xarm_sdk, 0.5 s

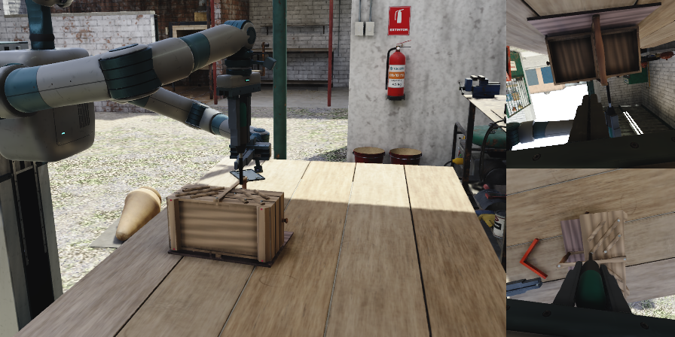R 626 -41 1052, -1 0 -100, -35 -94 0, 32. L 573 136 936, -1 -100 -7, 100 -1 0, 2. Base. Camera 962 -1292 1329, -23 94 -26, 97 23 -2
right.set_servo_cartesian([626.1, -41.0, 1052.4, -180.0, 0.3, -20.2])
right.set_gripper_position(215)
left.set_servo_cartesian([573.1, 135.8, 935.9, -176.5, 85.8, 93.0])
left.set_gripper_position(11)
base.move(0.0, 0.0, 0.0)

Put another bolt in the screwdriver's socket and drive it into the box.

right.set_servo_cartesian([588.5, 71.5, 1089.7, -179.8, -0.1, -20.2])
right.set_gripper_position(149)
left.set_servo_cartesian([572.0, 136.5, 937.1, -178.0, 85.9, 91.6])
left.set_gripper_position(1)
base.move(0.0, -0.1, 0.0)
